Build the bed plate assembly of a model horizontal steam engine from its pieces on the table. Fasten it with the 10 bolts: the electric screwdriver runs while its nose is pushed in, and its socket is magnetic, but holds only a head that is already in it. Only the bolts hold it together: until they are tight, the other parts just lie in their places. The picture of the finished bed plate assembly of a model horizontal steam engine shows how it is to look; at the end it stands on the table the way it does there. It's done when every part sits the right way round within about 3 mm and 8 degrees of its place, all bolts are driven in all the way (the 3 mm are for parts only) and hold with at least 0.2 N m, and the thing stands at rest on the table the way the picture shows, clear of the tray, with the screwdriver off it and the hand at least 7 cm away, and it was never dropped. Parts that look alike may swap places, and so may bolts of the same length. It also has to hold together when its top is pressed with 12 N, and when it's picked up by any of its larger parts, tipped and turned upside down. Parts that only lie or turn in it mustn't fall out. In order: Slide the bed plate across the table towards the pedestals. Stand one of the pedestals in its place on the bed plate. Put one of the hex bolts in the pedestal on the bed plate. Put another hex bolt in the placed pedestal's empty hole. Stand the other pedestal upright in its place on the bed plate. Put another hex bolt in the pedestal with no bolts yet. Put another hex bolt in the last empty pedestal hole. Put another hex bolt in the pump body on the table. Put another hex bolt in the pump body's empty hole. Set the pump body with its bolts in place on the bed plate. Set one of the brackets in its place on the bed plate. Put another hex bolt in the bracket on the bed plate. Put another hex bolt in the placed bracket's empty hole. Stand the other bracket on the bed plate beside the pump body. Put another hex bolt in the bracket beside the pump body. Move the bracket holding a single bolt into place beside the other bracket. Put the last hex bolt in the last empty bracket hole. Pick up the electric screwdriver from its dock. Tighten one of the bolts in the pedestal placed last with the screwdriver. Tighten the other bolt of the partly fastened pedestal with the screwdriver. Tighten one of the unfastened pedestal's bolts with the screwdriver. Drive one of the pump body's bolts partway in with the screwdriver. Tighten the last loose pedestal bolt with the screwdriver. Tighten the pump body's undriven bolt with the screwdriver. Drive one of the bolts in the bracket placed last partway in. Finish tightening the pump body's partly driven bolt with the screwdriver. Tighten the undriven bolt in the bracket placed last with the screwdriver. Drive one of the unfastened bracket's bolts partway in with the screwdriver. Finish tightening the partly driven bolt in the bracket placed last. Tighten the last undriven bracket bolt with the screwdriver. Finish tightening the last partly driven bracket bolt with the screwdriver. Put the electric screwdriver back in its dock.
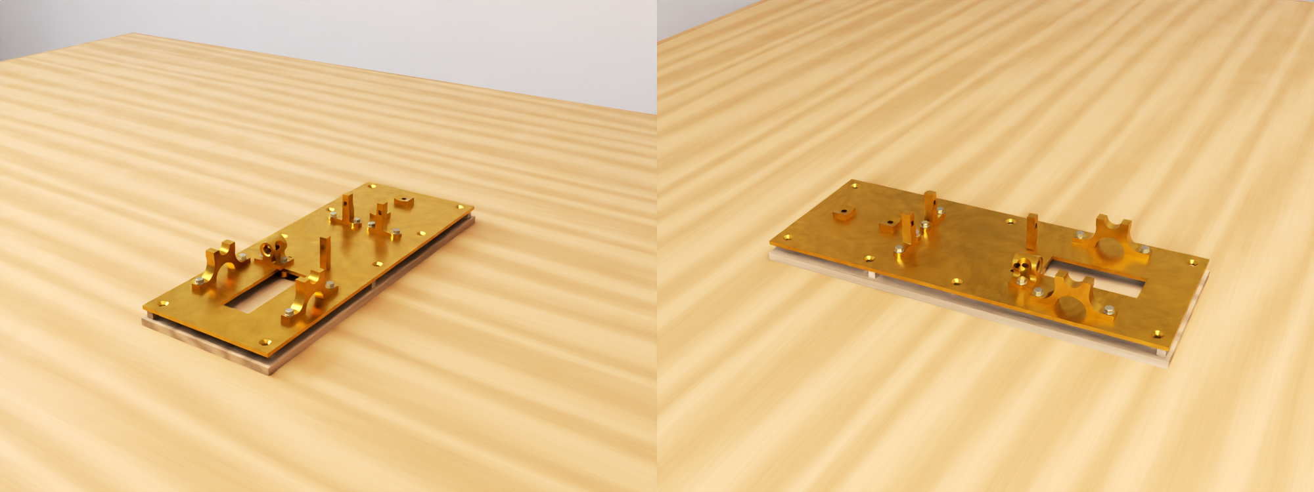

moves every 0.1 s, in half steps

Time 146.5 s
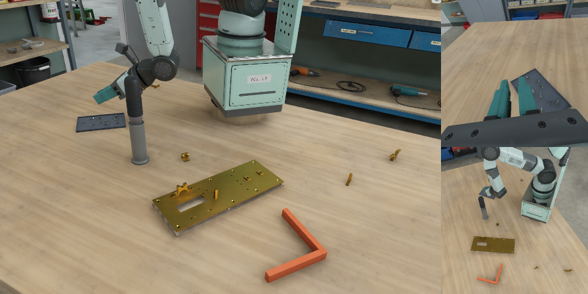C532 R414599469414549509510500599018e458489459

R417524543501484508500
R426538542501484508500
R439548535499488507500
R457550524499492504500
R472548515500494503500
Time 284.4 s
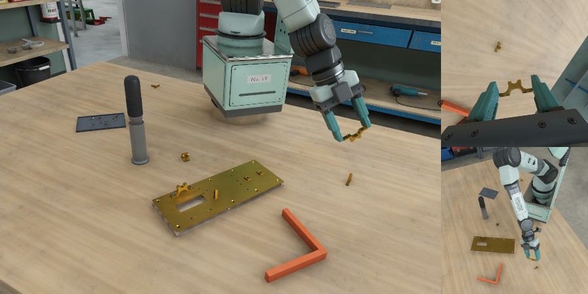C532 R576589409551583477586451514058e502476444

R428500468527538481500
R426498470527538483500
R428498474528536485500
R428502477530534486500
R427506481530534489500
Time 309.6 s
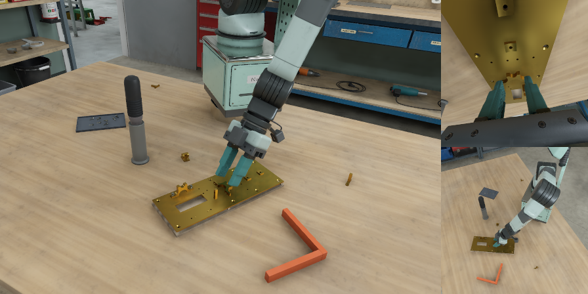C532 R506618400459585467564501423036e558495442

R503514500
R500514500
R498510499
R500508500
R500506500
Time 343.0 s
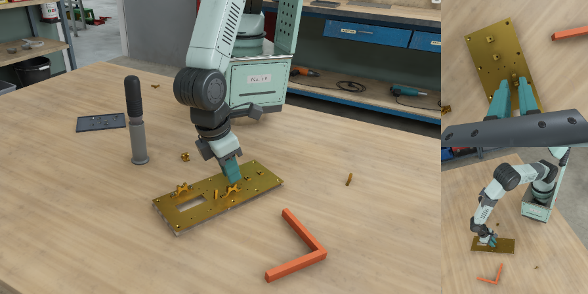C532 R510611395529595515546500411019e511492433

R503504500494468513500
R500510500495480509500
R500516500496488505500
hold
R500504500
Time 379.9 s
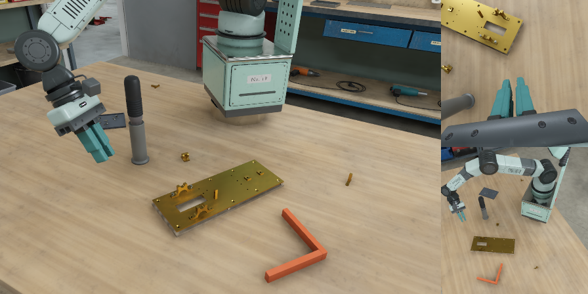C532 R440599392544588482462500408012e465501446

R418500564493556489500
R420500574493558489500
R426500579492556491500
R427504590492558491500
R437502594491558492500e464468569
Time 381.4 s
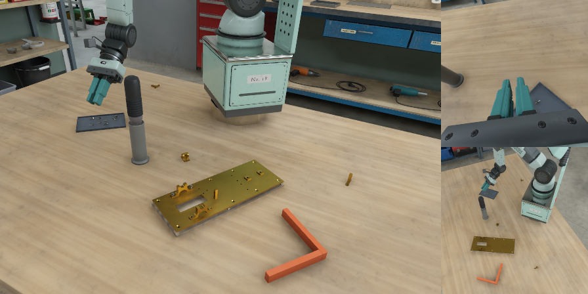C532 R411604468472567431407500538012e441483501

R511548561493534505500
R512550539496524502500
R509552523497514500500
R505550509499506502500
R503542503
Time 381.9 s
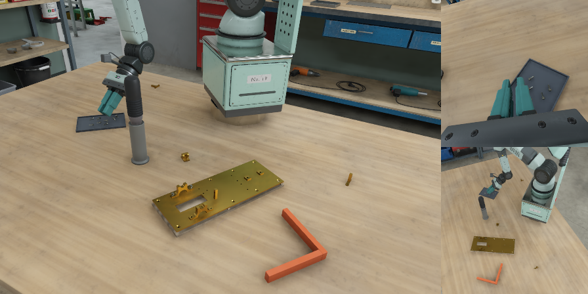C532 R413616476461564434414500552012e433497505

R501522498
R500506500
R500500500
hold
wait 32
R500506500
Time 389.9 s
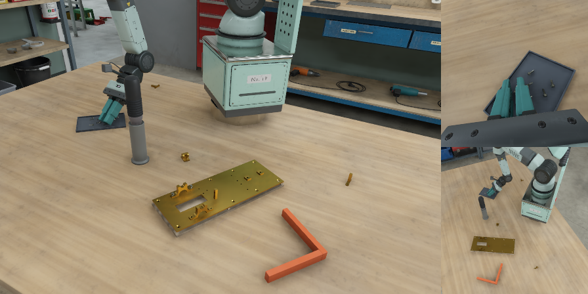C532 R412623476461564434414500551009e430505505

hold
hold
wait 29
R500498500
R500492500
R496484499500494500500
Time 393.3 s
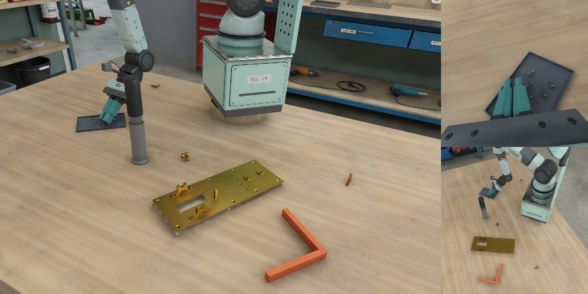C532 R412622476461565434414500551006e430504505

R492480501500486500500
R483480502498476499500
R475484502498466499500
R467492502500456500500
R463498500500448500500
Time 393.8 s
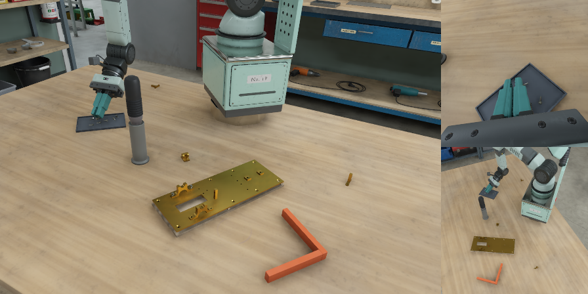C532 R406618476483564425403500523006e431501509

R463502500500446500500
R466504503500450500500
R473506501500460500500
R480508502500472500500
R488512498500482500500
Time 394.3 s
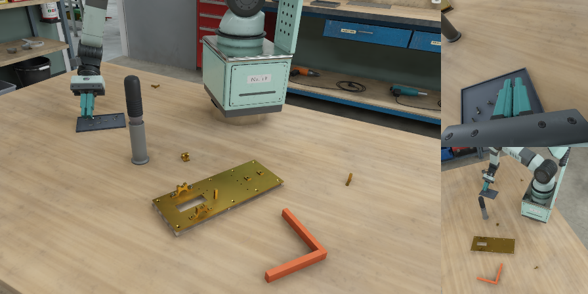C532 R399620477511564424401501486006e428510507

R494514498
R497514497499498502500
R498512499
R500510500500500500500
R500508500
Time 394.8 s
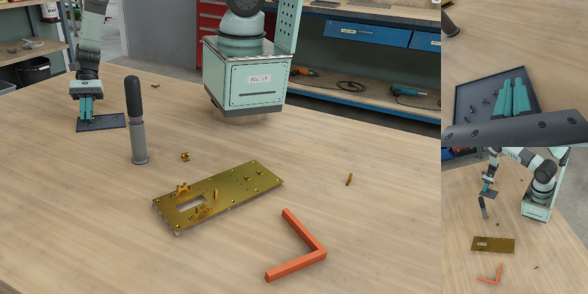C532 R398623476513564424401500484006e427514507

hold
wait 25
R500500500500500500514
R500500500500500500512
hold
hold
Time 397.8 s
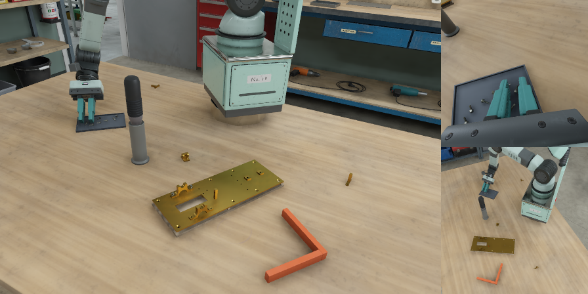C532 R398623476513564424401500484018e427514507

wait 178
R500498500
R500496500
R498490499497502500500
R497486500493508499500
R499488502488516498500
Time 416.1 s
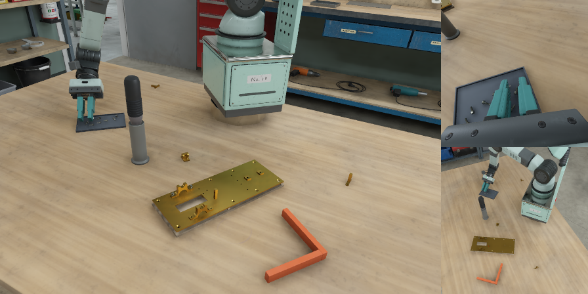C532 R398622476511562423401500486018e427513509

R500494503483524499500
R500498503479530500500
R500500503476532501500e497516541
R499500502480526502500
R499500502486520501500
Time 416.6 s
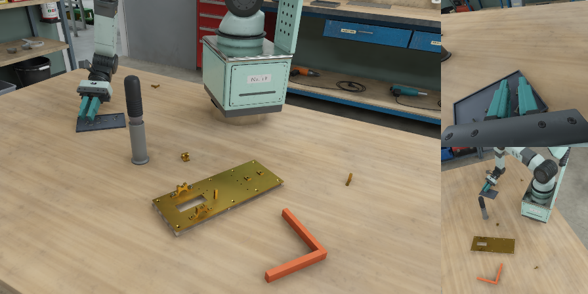C532 R398621477490547412401500511018e427515518

R499500502492512501500
hold
hold
hold
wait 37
R498504499
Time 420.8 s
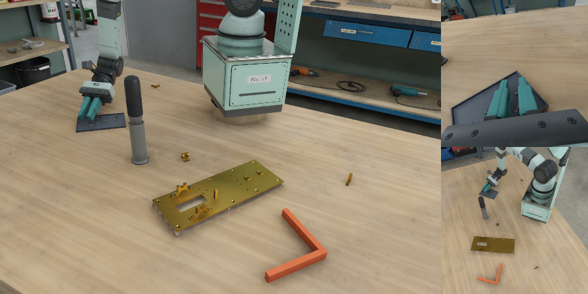C532 R397621477485544411401500516018e427516521

R498506499
R500508500
R500508500
R500508500
hold
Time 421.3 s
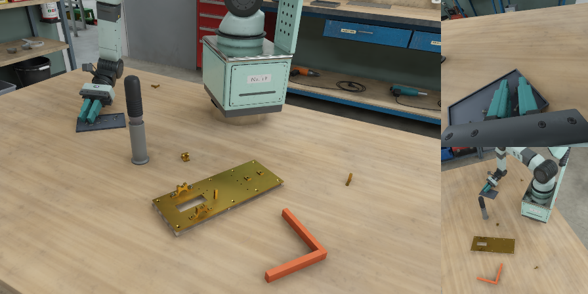C532 R397623477486544411401500516018e426518521

hold
hold
R500500500
hold
Re503500531
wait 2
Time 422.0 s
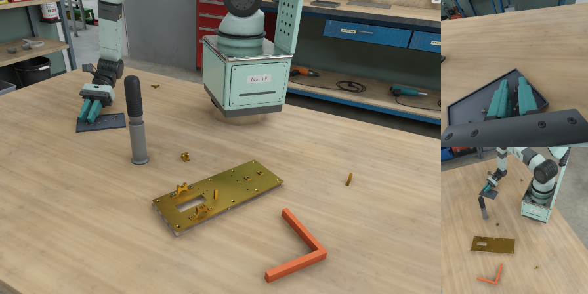C532 R397623477485544411401500516018e427518525

hold
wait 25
R500500500500500500482
hold
hold
hold
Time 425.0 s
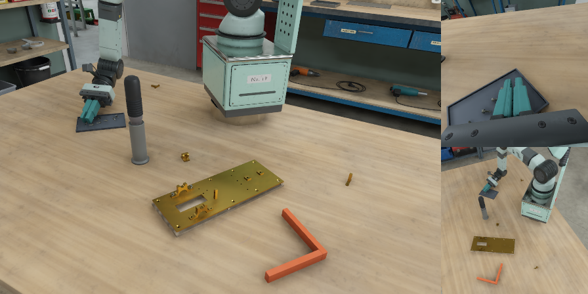C532 R397623477485544411401500516006e427518525

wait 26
R500498500
R500490500
R500480497500498500500
R502468494503492500500
R505458488504484498500
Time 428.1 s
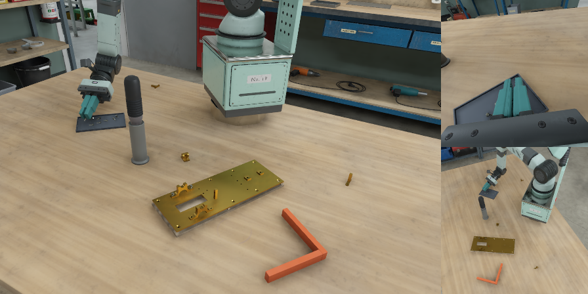C532 R398618476489545411401500512006e427514524

R508450481506476499500
R512448473508468499500
R515452466511460499500
R518462463513454500500
R521480460513450503500
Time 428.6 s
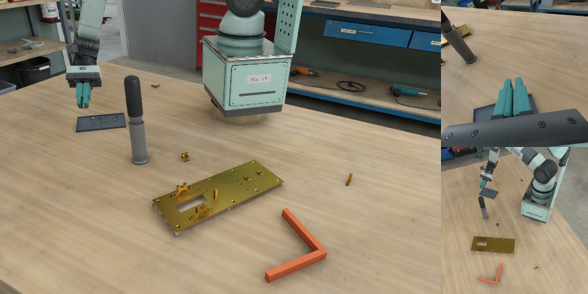C532 R401606468519554418402500478006e430504512

R519492459513448503500
R520500457513448503500
R523500454513448506500e506516427
R523502454512448507500
R522502455511450509500
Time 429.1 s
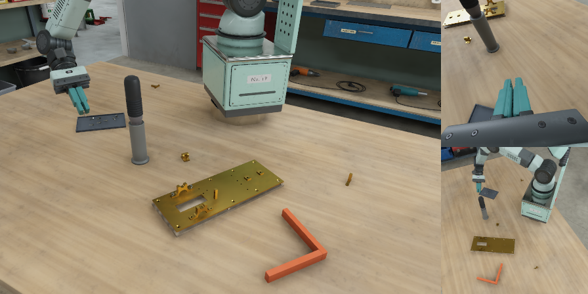C532 R407606456550564442424501435006e431507495

R520502457509450511500
R520498457509448511500
R522498458509448511500
R526498456507448511500
R527500455505448512500
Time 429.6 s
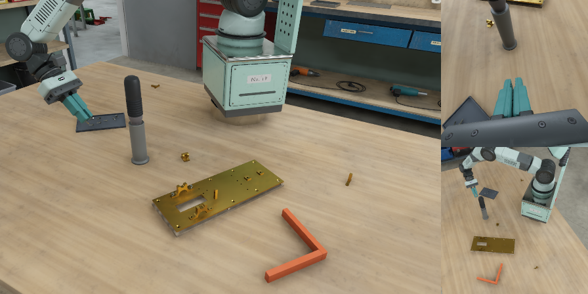C532 R413606445563573475462501407006e436510478

R527500458504450514500
R529500456503448515500
R527500458501448514500
R526502459501450514500
R529502459500448513500
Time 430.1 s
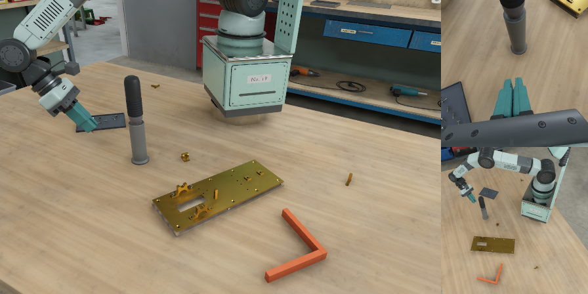C532 R421606434557582506509501400006e445511463

R529500459498448514500
R530500458497448513500e549490447
R529500459497450513500
R530500460494448513500
R529500462493450512500
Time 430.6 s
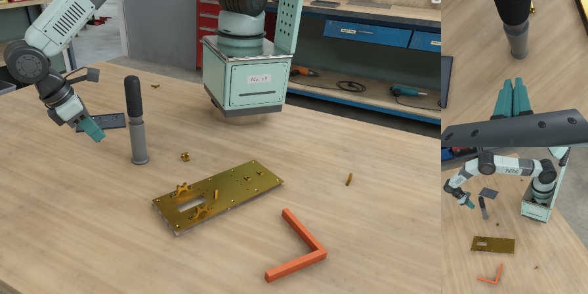C532 R428606424541588525551501414006e457508450

R532500459491450511500
R533500460491450511500
R536498460488448511500
R532500462488448508500
R531500463488450508500
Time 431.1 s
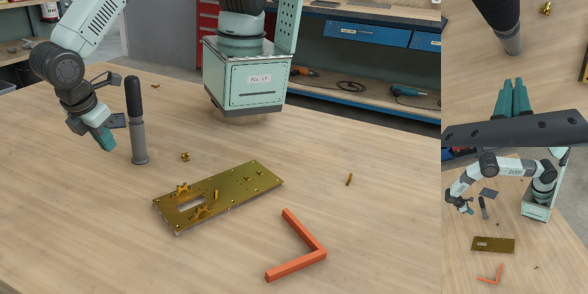C532 R437606414518593531585501447006e469501443

R534500463486448507500
R535500464486448507500
R535500464486450504500
R536500463486450501500
R535498464486450501500
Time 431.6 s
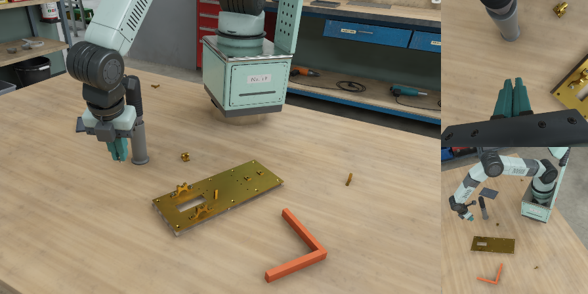C532 R447606403500598522600501497006e478495441

R535498467486450501500
R535498467486450498500
R538500467485450496500
R539500465485448496500
R538500467487448494500
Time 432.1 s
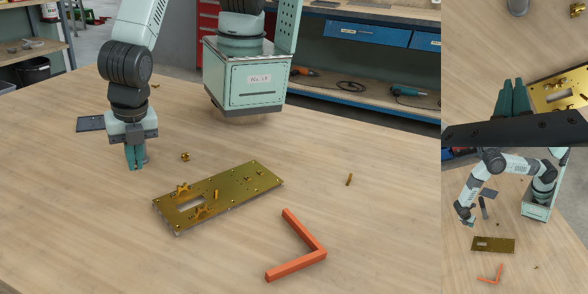C532 R457606394495600507590501543006e481490443

R540502468488450493500
R537502468488450493500
R540500468489448491500
R543500468489448488500
R543500471489450488500e482510503
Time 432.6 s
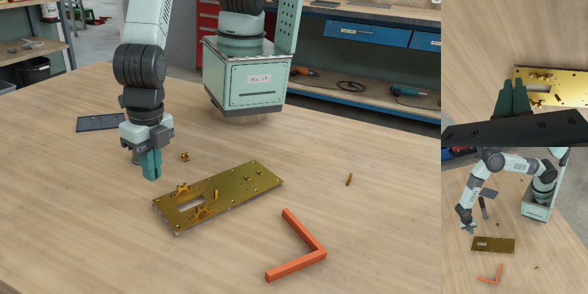C532 R468606385503600496560501580006e477490444

R542502472492450488500
R542502472492450488500
R539502472493450486500
R540506471496450486500
R539514475497452487500
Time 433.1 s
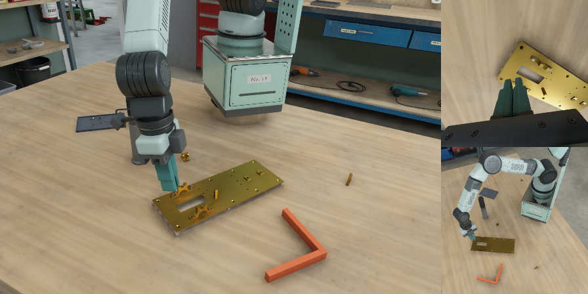C532 R479607378517598496518501598006e472497444

R536522478497458487500
R528528482498466490500
R520534485499474492500
R517538488499482494500
R509534492500490497500
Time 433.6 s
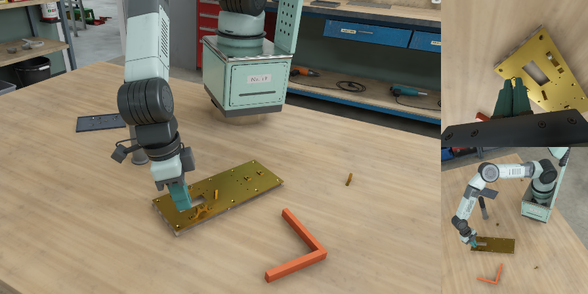C532 R485616374525597500492502600006e470510440

R505526497
R501520498
R500514500
R500508500
R500504500
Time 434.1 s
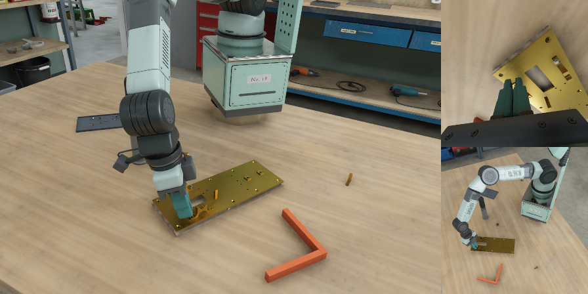C532 R485620373526597501491502600006e470514439

hold
hold
R500500500
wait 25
R500502500
hold
R500504500
R500504500
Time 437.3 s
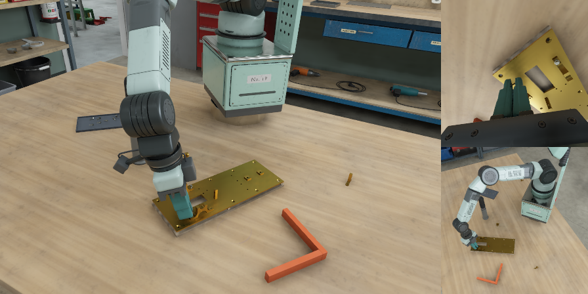C532 R485620373526597500491502600006e470515438

R500506500
R500506500
R500506500
R500506500
R500506500
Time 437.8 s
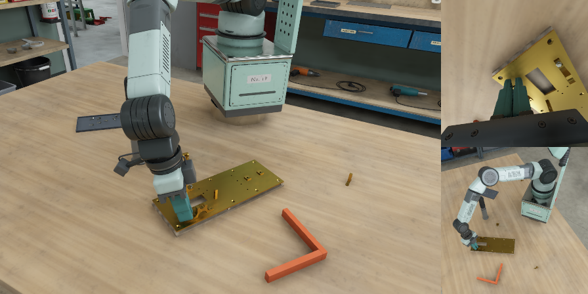C532 R485622373526597500491502600006e470516438

R500506500
hold
hold
R500502500
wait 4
R500502500500500500514
R500502500500500500504
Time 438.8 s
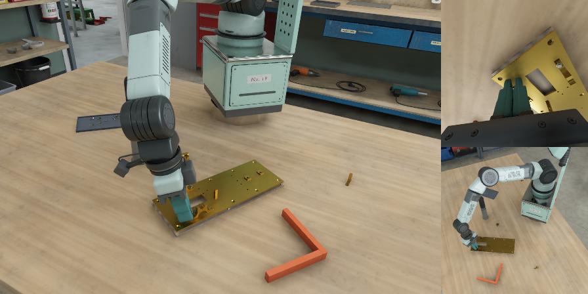C532 R485622373526597501491502600006e470516438

hold
hold
hold
hold
hold
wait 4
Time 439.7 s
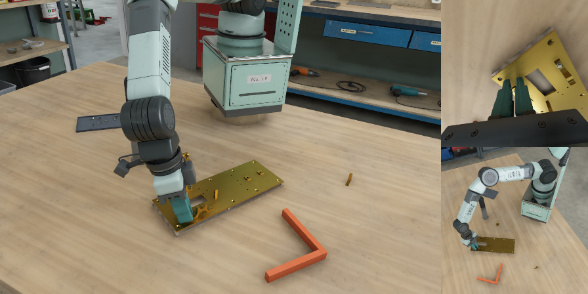C532 R485622373526597501491502600010e470516438

hold
hold
hold
hold
hold
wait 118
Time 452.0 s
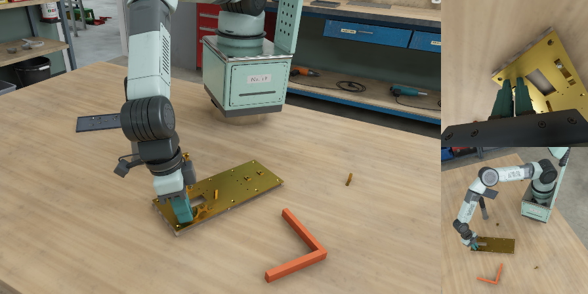C532 R485622373526597501491502600010e470516438

hold
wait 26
R498496499
R494490498
R494474498
R496462502500502503500
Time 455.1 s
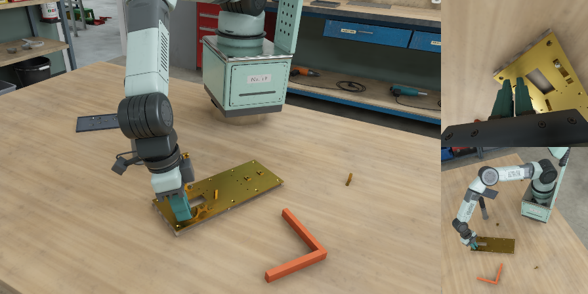C532 R484620373526597501491502600010e470515439

R492450506501508506500
R485444511499514510500
R473442519500526516500
R464444530502536523500
R454450540505546528500
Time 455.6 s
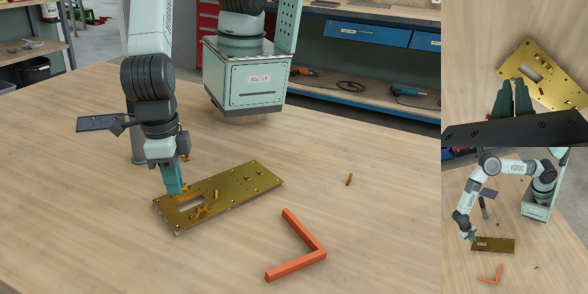C532 R479605377514599497510502600010e473497443

R446456546508552530505
R444470552511556530500
R444486558514560530500
R447498560518560528497
R448500559521560525500
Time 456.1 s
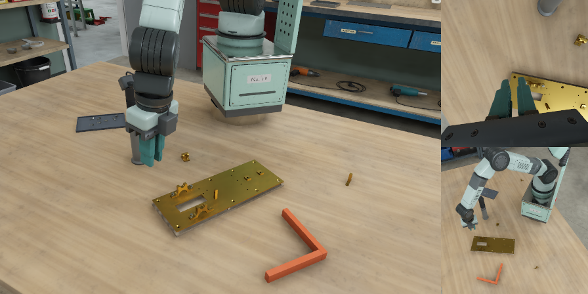C532 R464599392487599508558501581015e486484444

R450500560523560522500
R449500561525562521500
R453498560526560516500
R456500559525558513500
R457502561525558511500
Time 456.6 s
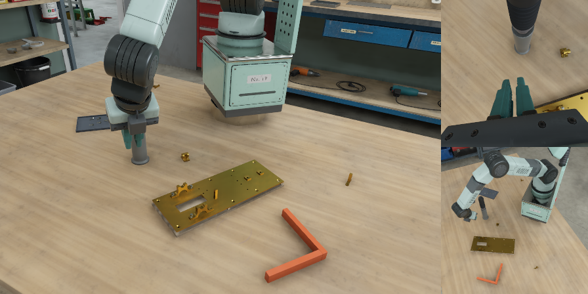C532 R451598408483591538593501538012e488490439

R457502563526560506500
R460500563524562502500
R463500563524562499500
R464500561523560498500
R465502564522560495500
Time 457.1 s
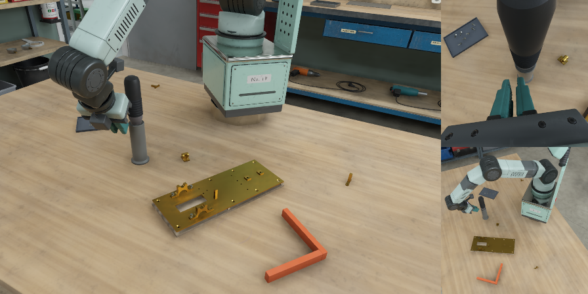C532 R441598424510579560598501482012e475502440

R467500564519560493500
R467496564518560491500
R469496562516560490500
R470500564513560490500
R472502565512560489500
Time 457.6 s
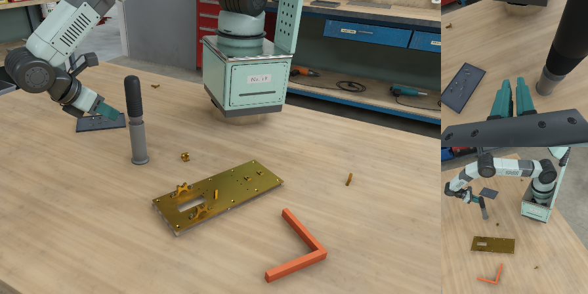C532 R432598442549567555574501432012e456512450

R475502565509560486500
R476502563506560487500
R477502565505560488500
R480502564505560488500
R478500567503562490500
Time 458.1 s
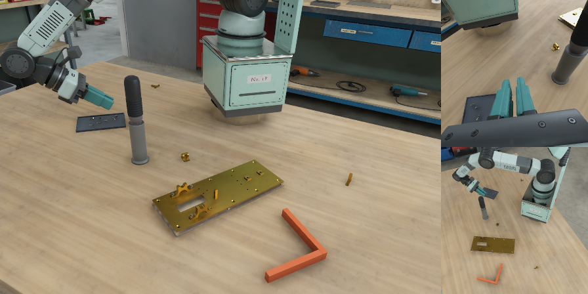C532 R426599459579557522526500403012e440515468

R477498565501560490500
R477498565499560492500
R480500567499562492500
R483504564498560493500
R486514561499558494500e480494574
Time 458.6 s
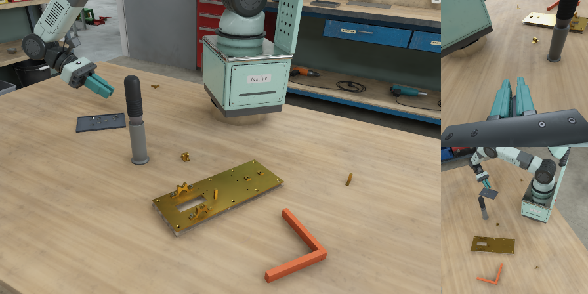C532 R421599476582550474470500405012e431512491

R488524555498556496500
R490538549497550497500
R491546545498542499500
R497548531500528500500
R502550523500518500500
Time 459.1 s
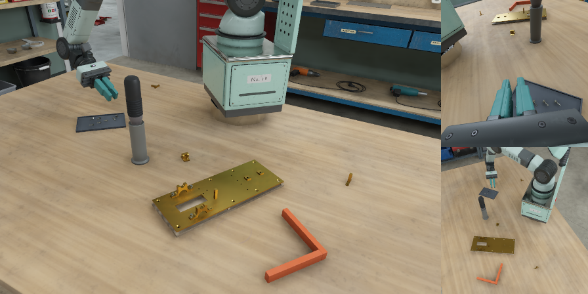C532 R418609489566548442434500425012e427516507

R502552510500510500500
R500552503500504500500
R500532500
R500512500
R500502500
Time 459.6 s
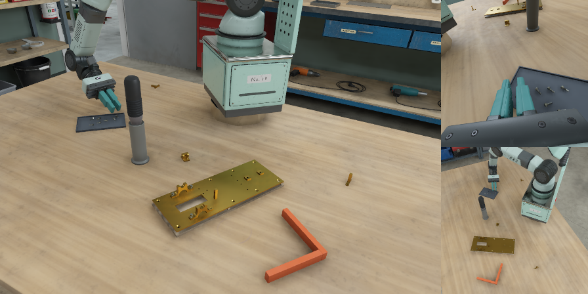C532 R419618490564548439431500428012e426524510

hold
hold
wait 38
R500506500500502500500
R499516502
R499520502
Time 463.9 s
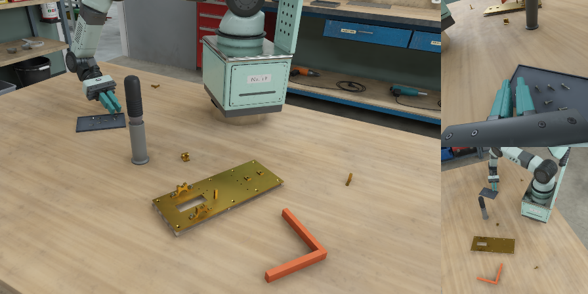C532 R419621490563548439430500428012e426525511

R499518502
R500512500
R500508500
R500506500
hold
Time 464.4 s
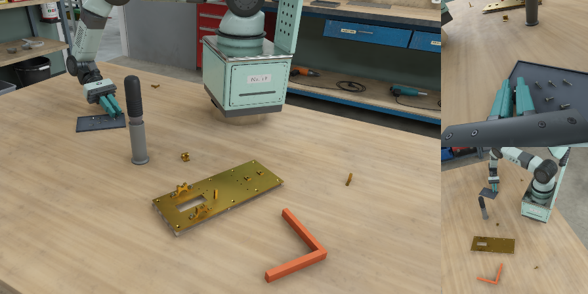C532 R418623490563548439430500428012e425528511

hold
hold
hold
Re500496516
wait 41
R500500500500500500488
